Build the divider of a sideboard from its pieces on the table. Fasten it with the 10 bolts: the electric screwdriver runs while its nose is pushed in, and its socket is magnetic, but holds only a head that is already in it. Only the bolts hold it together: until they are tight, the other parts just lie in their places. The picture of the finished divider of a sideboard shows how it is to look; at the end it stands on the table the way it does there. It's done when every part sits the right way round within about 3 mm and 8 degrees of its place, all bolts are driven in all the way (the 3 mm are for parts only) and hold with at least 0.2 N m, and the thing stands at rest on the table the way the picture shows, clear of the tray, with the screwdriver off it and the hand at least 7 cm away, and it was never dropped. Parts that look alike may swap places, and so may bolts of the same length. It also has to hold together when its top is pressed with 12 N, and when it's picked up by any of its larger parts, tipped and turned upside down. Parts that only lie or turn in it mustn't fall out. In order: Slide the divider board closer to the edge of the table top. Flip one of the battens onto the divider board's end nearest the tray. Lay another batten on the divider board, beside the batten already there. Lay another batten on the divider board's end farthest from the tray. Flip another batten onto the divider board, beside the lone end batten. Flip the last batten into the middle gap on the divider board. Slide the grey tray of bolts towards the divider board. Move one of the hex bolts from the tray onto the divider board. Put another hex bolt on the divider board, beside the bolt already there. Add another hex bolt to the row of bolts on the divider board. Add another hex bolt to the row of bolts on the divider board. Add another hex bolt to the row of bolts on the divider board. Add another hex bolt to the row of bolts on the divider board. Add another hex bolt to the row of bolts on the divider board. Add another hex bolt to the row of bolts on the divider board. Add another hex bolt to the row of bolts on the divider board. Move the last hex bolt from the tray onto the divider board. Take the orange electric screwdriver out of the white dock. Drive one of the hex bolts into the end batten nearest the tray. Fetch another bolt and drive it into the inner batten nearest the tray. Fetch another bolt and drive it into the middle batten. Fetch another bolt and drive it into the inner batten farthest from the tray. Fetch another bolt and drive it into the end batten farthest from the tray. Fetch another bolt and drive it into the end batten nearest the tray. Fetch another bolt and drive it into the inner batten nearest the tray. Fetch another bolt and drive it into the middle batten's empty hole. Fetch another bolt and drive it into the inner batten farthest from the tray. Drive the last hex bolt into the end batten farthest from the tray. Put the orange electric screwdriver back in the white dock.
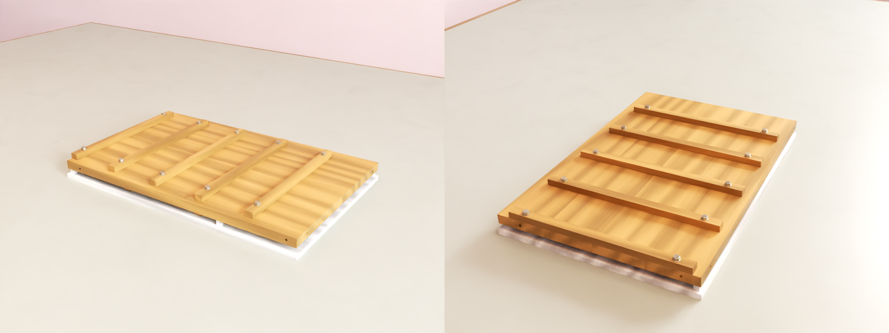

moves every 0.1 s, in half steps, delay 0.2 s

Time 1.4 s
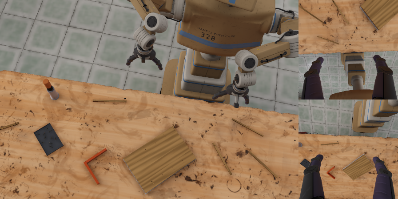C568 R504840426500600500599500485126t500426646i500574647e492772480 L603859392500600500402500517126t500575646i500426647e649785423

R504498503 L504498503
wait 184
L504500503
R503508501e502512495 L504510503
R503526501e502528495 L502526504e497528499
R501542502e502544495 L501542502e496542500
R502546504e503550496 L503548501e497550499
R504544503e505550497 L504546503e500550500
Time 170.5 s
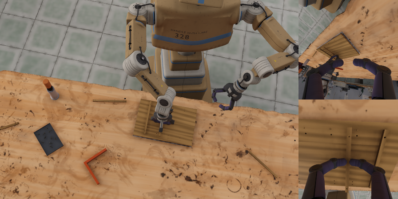C568 R528927386503600500402502519005t500488630i500510630e495831425 L594892399450583476565518426021t500519630i500481630e675841441

L522490504478524482500
L521494505480524483500e508484507
L521494503479522481500
L521494503478522482500
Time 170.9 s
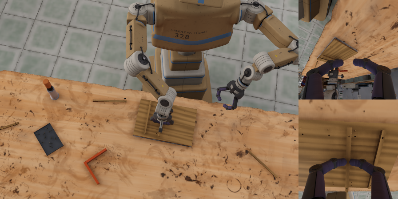C568 R528927386501600500402501519005t500488630i500510630e496831425 L599891399456584470552496414021t500519630i500481630e678836443

Ri500495497 L520492503479524481500
L521492503480524479500
L521492503480522479500
L521490501481522480500e505478511
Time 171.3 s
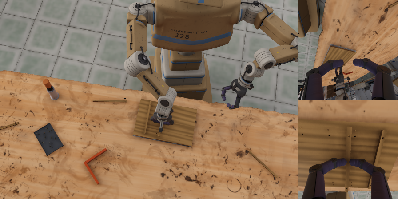C568 R528927386501600500402501519005t500488630i500510630e497831425 L605889398462585463534476409021t500519630i500481630e680833445

L522492500480524479500
L522492500480524479500e507482510
L523490502483524479500
L523492502483524479500
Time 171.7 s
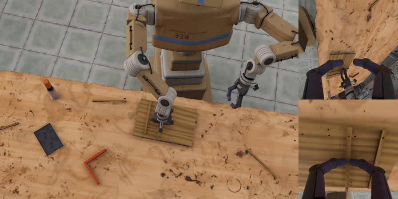C568 R528927386501600500402501519005t500488630i500510630e496832425 L610888398468584457512458410021t500519630i500481630e681829447

Ri500496498 L523494502484522477500
L523492502484522477500
L522490500484524477500e505482511
L521490503484524477500
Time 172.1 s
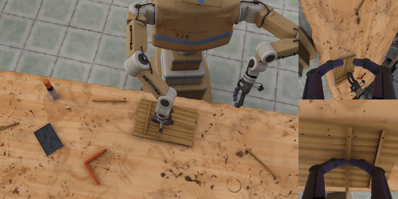C568 R528927386501600500402501519005t500488630i500510630e497831425 L615887397473583451489447416021t500519630i500481630e683826449

L521490503484522477500
L523492502486522476500e505490511
L522490500487524475500
L521490503487524475500
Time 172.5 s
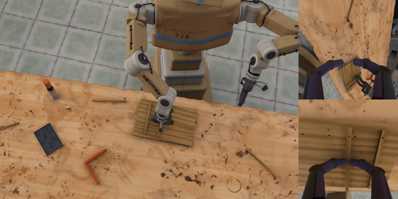C568 R528927386501600500402501519005t500488630i500510630e497831425 L621886397479581446465442427021t500519630i500481630e685823452

L521490503487522475500e506486512
L525492501486522473500
L523492502486524473500
L521492503487524475500
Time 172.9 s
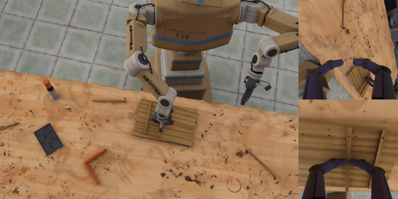C568 R528927386501600500402501519005t500488630i500510630e496832425 L626884396484579441442444441021t500519630i500481630e687820455

L523492502487522475500
L521492503491518478500
L513494503495510487500
Le499494503
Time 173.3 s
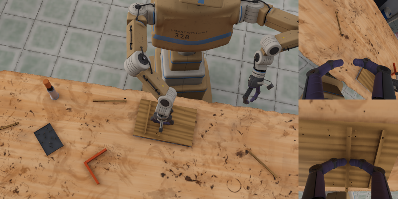C568 R528927386501600500402501519005t500488630i500510630e496832425 L632883396488576436423452458021t500519630i500481630e690820458

L499496503499500498500
L496496502
hold
hold
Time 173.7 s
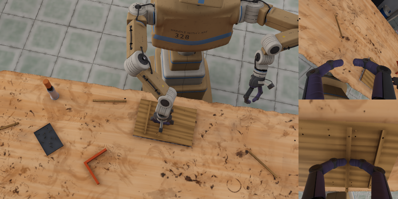C568 R528927386501600500402501519005t500488630i500510630e496832425 L633882396489576435420455461021t500519630i500481630e690819459

L504496503497506495500
L513494503494514483500
L520492503490520476500
L523490502491522473500
